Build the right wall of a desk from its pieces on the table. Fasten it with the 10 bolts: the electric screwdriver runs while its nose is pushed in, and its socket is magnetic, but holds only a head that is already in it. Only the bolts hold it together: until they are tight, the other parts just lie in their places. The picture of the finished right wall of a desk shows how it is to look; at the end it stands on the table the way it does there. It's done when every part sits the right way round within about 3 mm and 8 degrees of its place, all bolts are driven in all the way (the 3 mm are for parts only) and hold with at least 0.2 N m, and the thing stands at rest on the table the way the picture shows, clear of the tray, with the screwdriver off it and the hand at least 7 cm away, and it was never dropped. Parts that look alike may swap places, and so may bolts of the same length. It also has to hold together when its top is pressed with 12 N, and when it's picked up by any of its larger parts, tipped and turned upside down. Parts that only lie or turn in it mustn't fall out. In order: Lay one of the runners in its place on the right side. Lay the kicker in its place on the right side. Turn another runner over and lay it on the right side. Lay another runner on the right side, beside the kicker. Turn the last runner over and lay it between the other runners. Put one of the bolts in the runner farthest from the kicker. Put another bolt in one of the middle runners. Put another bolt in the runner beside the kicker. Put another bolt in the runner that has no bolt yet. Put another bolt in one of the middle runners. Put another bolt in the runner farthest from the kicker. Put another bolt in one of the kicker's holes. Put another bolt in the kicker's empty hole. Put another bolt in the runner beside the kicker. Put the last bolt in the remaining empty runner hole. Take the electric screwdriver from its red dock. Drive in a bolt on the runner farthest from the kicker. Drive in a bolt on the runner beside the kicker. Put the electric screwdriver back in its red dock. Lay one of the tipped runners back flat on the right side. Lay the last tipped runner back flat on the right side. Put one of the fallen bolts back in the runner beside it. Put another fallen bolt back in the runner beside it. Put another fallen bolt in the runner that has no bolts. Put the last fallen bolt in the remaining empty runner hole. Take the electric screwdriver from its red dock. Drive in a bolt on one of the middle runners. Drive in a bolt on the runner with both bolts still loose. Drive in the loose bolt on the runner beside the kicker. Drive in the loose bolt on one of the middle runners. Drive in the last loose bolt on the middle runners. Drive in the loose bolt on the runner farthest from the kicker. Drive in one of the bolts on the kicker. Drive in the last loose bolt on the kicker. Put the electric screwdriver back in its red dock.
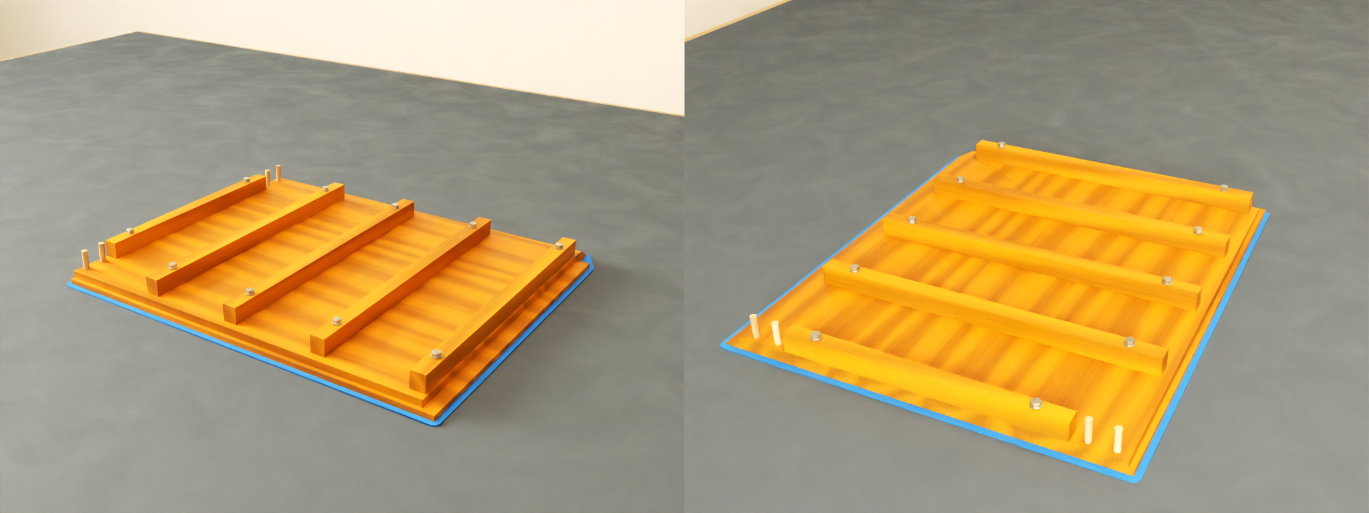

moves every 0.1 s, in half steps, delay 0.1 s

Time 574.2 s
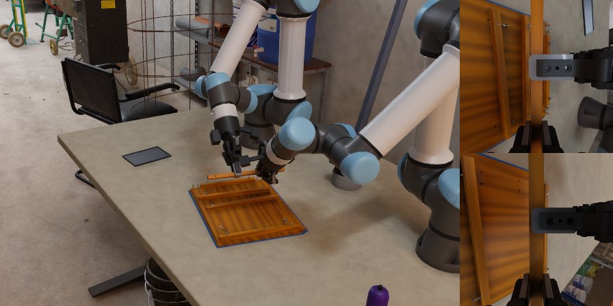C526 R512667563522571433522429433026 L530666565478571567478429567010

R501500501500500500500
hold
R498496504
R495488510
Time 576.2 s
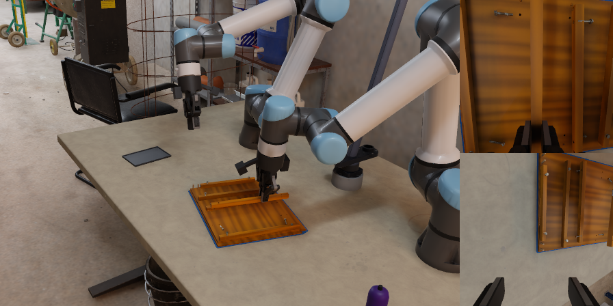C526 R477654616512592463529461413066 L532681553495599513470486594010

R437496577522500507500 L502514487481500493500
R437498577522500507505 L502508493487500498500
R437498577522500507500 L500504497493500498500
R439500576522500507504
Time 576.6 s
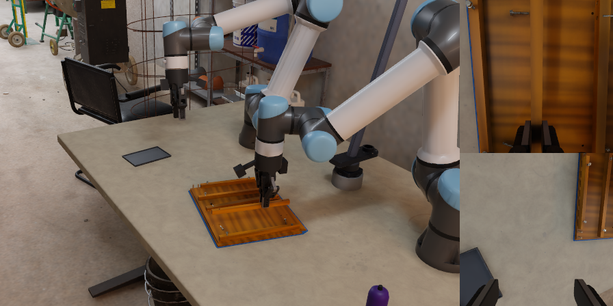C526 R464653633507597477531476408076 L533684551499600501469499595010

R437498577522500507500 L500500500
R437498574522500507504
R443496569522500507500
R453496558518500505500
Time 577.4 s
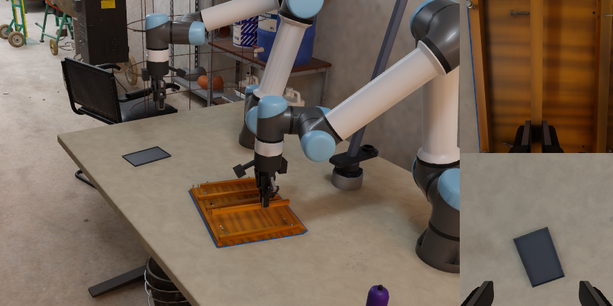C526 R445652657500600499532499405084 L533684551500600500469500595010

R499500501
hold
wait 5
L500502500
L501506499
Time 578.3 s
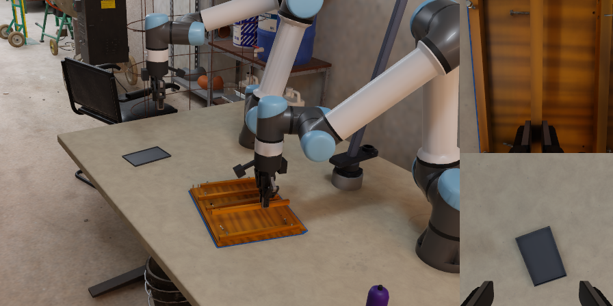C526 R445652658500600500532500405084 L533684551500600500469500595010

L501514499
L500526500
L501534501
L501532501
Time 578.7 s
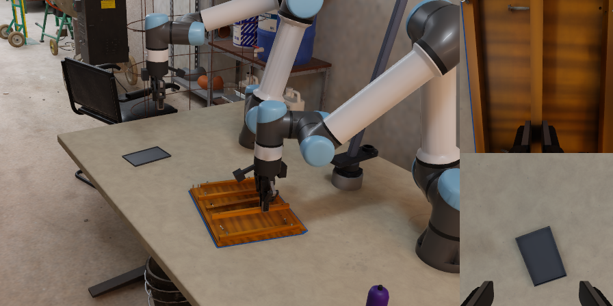C526 R445652658500600500532500405084 L533688551500600500469500595010

L501526499
L501518499
L500512500
hold
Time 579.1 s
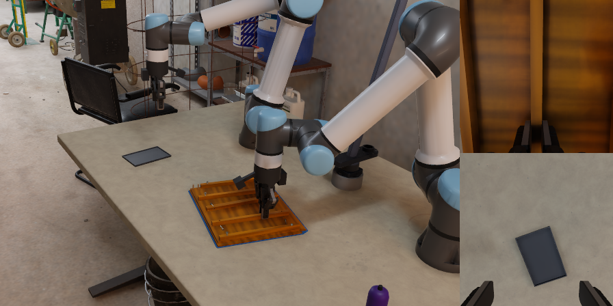C526 R445652658500600500532500405084 L533693551500600500469500595010

L500506500
hold
hold
hold
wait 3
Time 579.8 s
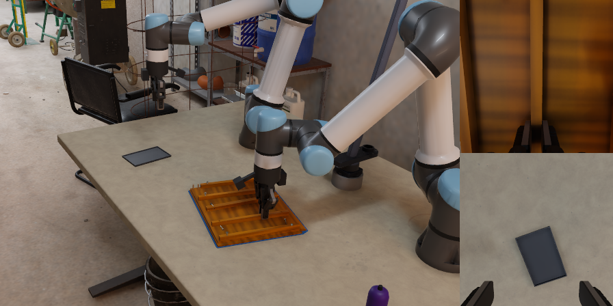C526 R445652658500600500532500405084 L533693551500600500469500595009

hold
L500502500
L501502501500500500516
hold
L500500500
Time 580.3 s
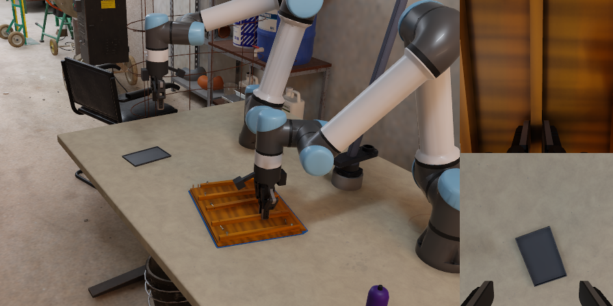C526 R445652658500600500532500405084 L533693551500600500469500595026

hold
hold
L500494500
L501486501500500500504
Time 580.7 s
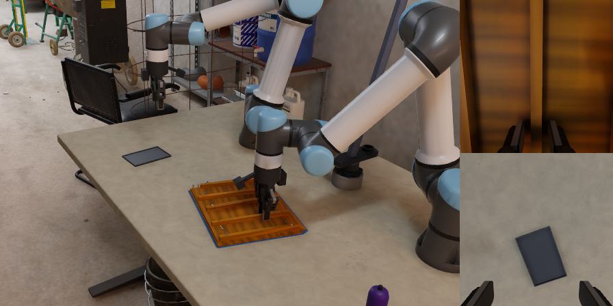C526 R445652658500600500532500405084 L533693551500600500469500595026

L501478501
L500470500500500500513
L500462500
L501458501500500500519
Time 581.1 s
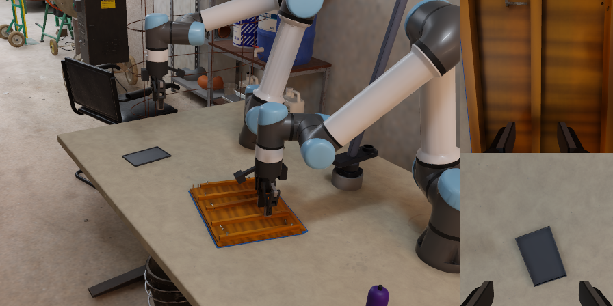C526 R445652658500600500532500405084 L533688551499600500469500595043

L501456501
L500458500500500500514
L499462499
L499472499500500497503
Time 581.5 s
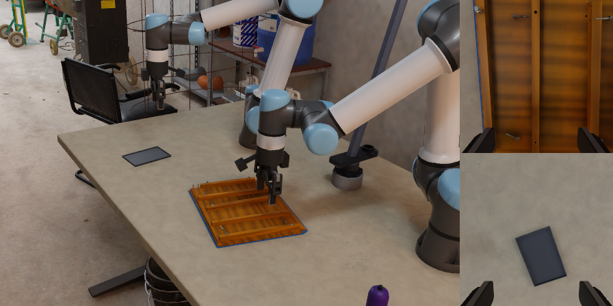C526 R445652658500600500532500405084 L533678551499600500469500595080

L499482499
L499490499500500500500
hold
hold
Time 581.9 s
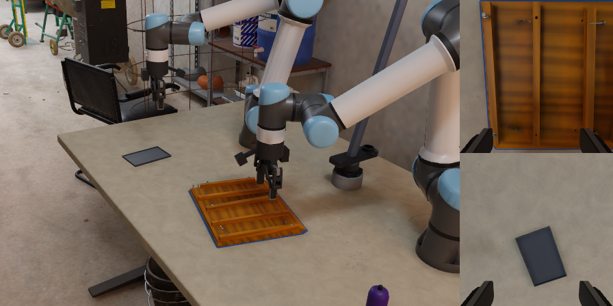C526 R445652658500600500532500405084 L533675551499600500469500595085

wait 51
L497498505
L493496517
L487492536
L481490557
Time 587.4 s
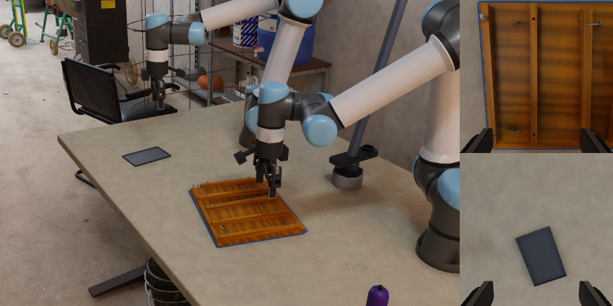C526 R445652658500600500532500405084 L532674552499600500469500595085

L478490568
L477490571
L482492558
L489494542
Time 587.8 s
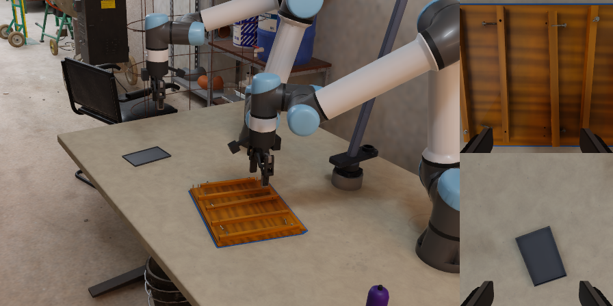C526 R445652658500600500532500405084 L528672566500600500469500595085

L493498522
hold
hold
hold
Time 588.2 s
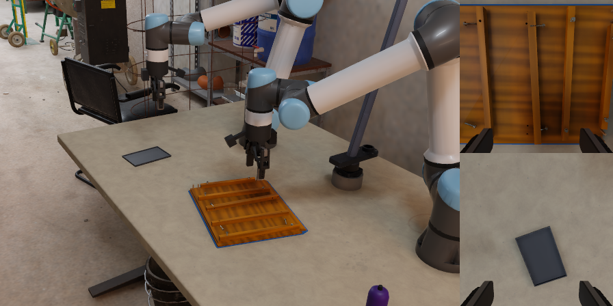C526 R445652658500600500532500405084 L526671572500600500469500595085

hold
hold
hold
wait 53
L500500500500500500493
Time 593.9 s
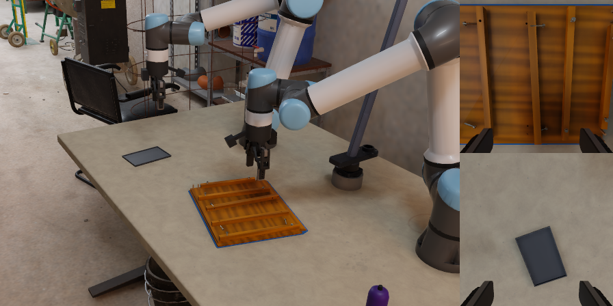C526 R445652658500600500532500405084 L526671572500600500469500595085

L500504500
L500510500500498500479
L499522499
L497532497500498500476
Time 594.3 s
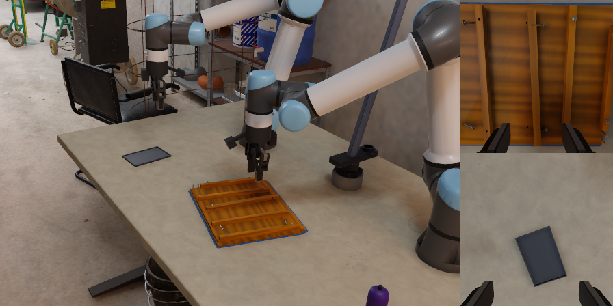C526 R445652658500600500532500405084 L526673572500600500468500595058

L497542497500496500500
L496550498500496500486
L497554500500496500500
L500550500
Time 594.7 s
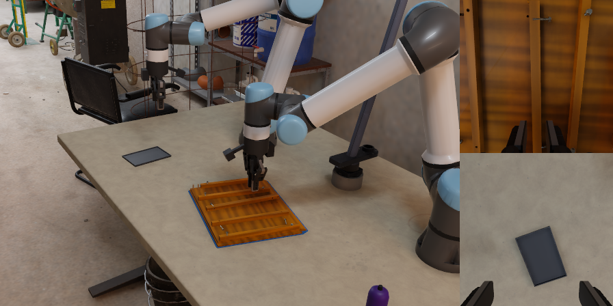C526 R445652658500600500532500405084 L525683571500600500466500594022

L500544500
L500536500
L500526500
L500516500501498501503
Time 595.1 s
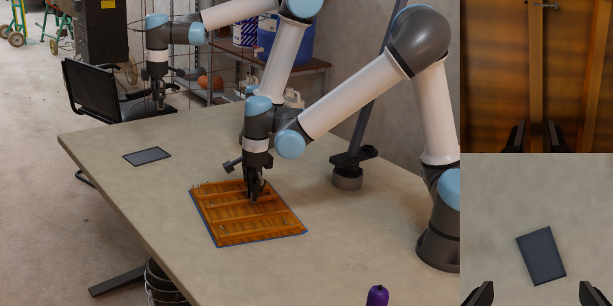C526 R445652658500600500532500405084 L525692571500600500465500594021

L500508500501498501503
L500502500500500500495
hold
hold
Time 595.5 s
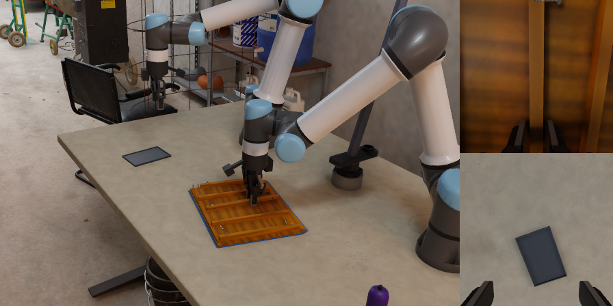C526 R445652658500600500532500405084 L525693571500600500465500594020

L500500500500500500480
hold
hold
hold
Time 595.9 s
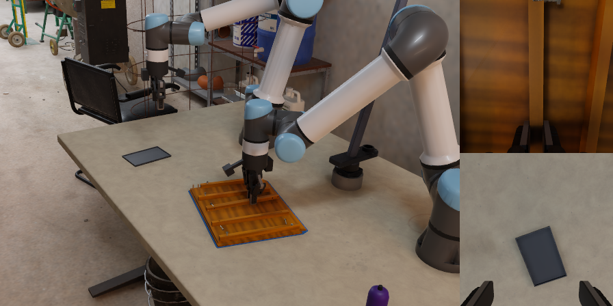C526 R445652658500600500532500405084 L525693571500600500465500594012

hold
hold
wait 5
L500498500
L500496500
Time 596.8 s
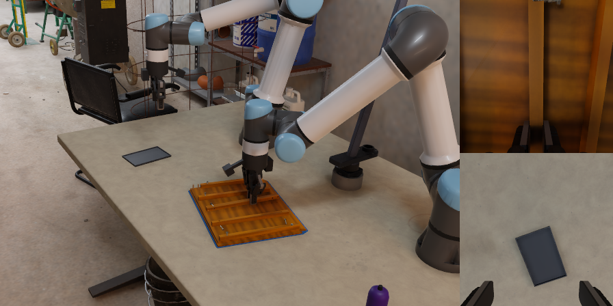C526 R445652658500600500532500405084 L525693571500600500465500594012

L500494500
L500492500
L500492500
hold
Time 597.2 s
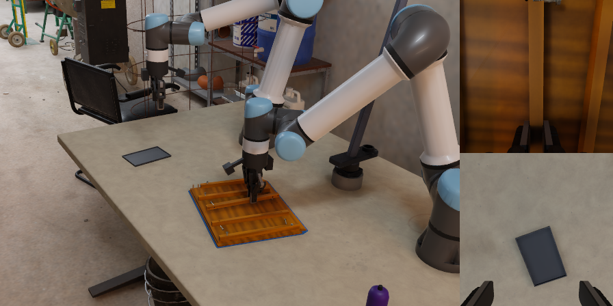C526 R445652658500600500532500405084 L525692571500600500465500594012

hold
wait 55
R503502495500498500500
R508504488500494503495
R516508473497484505500
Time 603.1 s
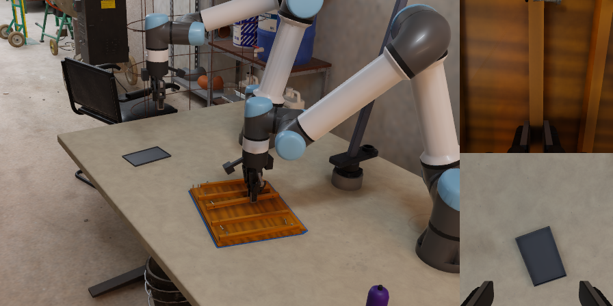C526 R445652657500600500532500405084 L525692571500600500465500594012

R522510459497476508491
R529514448494472511500
R533518438492468512494
R536518436492464512500
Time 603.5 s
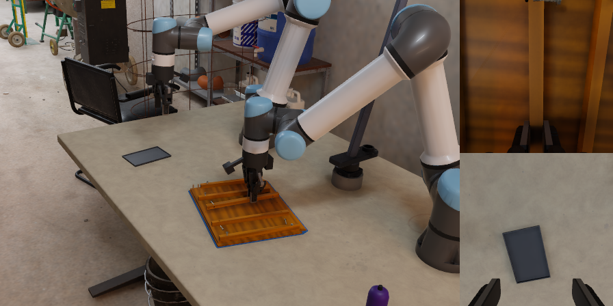C526 R449655649494600497547500412073 L525692571500600500465500594012

R535518440492464512495
R536518438489464512500
R538518437488464511494
R536516438487466509500
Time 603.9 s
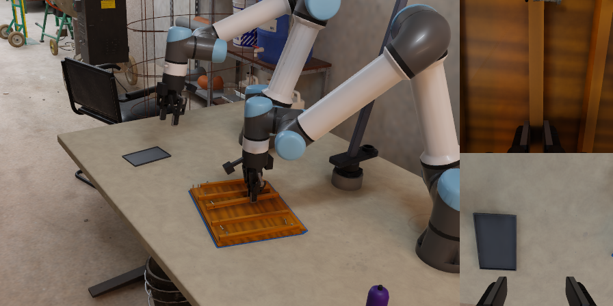C526 R457659635487598489569501428061 L525692571500600500465500594012

R533516438488466508494
R532518437487464506500
R531520435487464506493
R532518437484466506500
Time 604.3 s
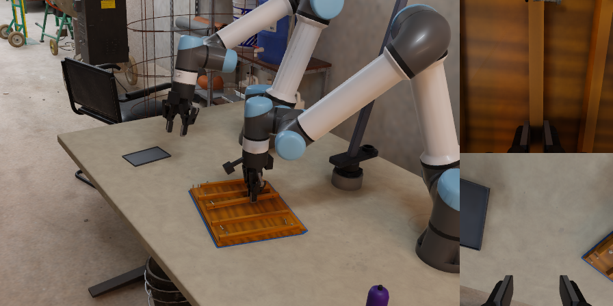C526 R464663621486596477586500448049 L525692571500600500465500594012

R535518437486466505494
R536516436486464505500
R536516436484464503494
R536518438483464502500
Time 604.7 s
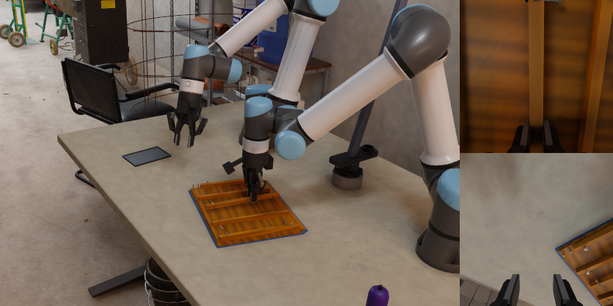C526 R472666607489593464596500473036 L525692571500600500465500594012

R536518438484464500494
R536516438484464500500
R539514439483466499494
R539516439485466498500
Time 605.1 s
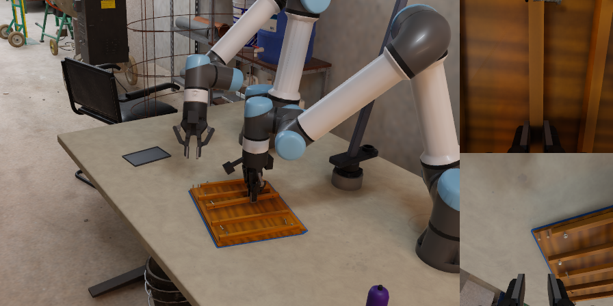C526 R480670594500588453600500500025 L525692571500600500465500594012

R536518438485464498495
R535520440486468496500
R532522442488472495500
R525524453489480497500
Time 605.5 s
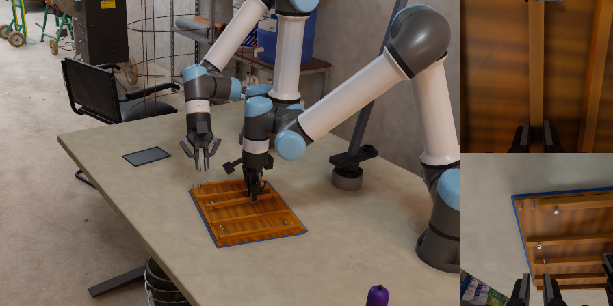C526 R488674580514583446597500525014 L525692571500600500465500594012

R518528463493488498500
R511526474496494498500
R505520485499498499503
R502510493499500499503
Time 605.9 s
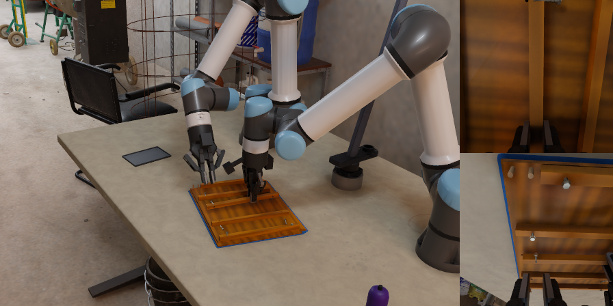C526 R492679572521580444594500535014 L525692571500600500465500594012

R500502497499502499496
hold
hold
hold
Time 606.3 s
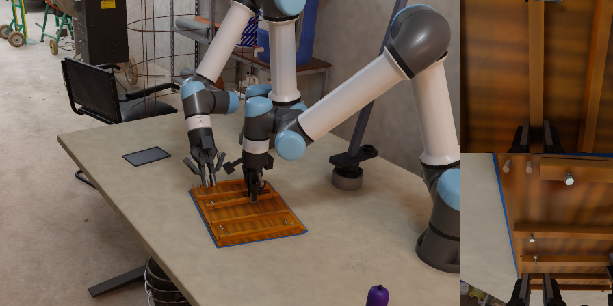C526 R493680571521580444594499535014 L525692571500600500465500594012

hold
hold
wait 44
R500504497
R502508493
